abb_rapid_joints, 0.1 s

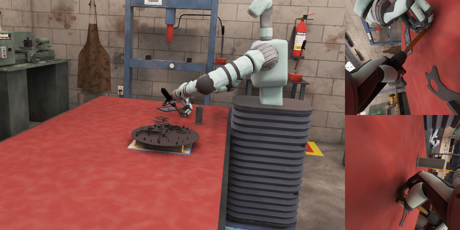R joints 32 32 -37 91 94 -67 -94, 477 -67 2, 58 32 -75, -59 80 -12, 0, tips 16 34 90, 16 44 91, 6 37 53. L joints 62 37 -75 92 14 -32 23, 570 2 72, 73 -2 -68, -13 98 -16, 0, tips 15 -58 96, 18 -62 105, 4 -32 102. Torso joints 242. Base. Camera 216 1853 501, 16 -96 -25, -98 -17 5
T_ROB_R: MoveAbsJ [32.2,31.9,-36.9,91.3,93.7,-67.3,-93.7], vmax, fine, tool0;
T_ROB_R: g_MoveTo 0.0;
T_ROB_R: Set_thumb [15.6,34.3,89.9];
T_ROB_R: Set_index [15.9,44.4,90.7];
T_ROB_R: Set_middle [5.7,37.3,53.0];
T_ROB_L: MoveAbsJ [61.8,37.1,-75.4,92.2,13.6,-32.4,22.9], vmax, fine, tool0;
T_ROB_L: g_MoveTo 0.0;
T_ROB_L: Set_thumb [14.7,-58.1,95.8];
T_ROB_L: Set_index [17.5,-62.1,105.2];
T_ROB_L: Set_middle [4.2,-32.0,101.5];
Set_torso [242.3];
Set_base [0.0,0.0,0.0];

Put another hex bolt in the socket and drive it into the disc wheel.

T_ROB_R: MoveAbsJ [32.2,31.8,-36.9,91.0,93.7,-67.2,-93.8], vmax, fine, tool0;
T_ROB_R: Set_thumb [16.2,45.1,83.8];
T_ROB_R: Set_index [18.9,33.3,82.7];
T_ROB_L: MoveAbsJ [61.3,36.6,-75.2,92.3,13.1,-33.2,23.0], vmax, fine, tool0;
T_ROB_L: Set_thumb [17.7,-80.4,76.3];
T_ROB_L: Set_index [17.0,-53.6,103.9];
T_ROB_L: Set_middle [4.3,-26.3,98.6];
Set_base [-0.1,0.0,0.0];
